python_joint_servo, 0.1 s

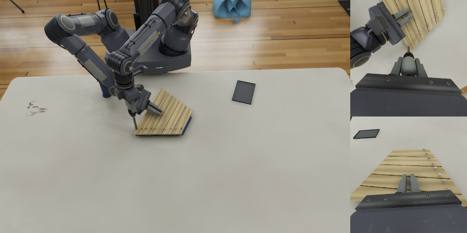R joints 6 60 19 107 88 17 17, 473 68 48, 21 79 -57, 97 -25 0, 10. L joints -24 56 9 59 -26 77 -17, 559 -31 190, 0 0 -100, 82 58 0, 33. Torso joints 478. Base. Camera 1290 173 1011, -63 -2 -77, 1 100 -4
right.servo_j([0.111, 1.040, 0.324, 1.863, 1.542, 0.301, 0.304])
right.gripper.move(0.010)
left.servo_j([-0.416, 0.984, 0.163, 1.026, -0.447, 1.341, -0.290])
left.gripper.move(0.033)
torso.move(0.478)
base.move(0.000, 0.000, 0.000)

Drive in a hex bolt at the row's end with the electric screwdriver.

right.servo_j([0.109, 1.040, 0.323, 1.863, 1.540, 0.301, 0.307])
left.servo_j([-0.412, 0.989, 0.162, 1.033, -0.447, 1.328, -0.291])
left.gripper.move(0.023)
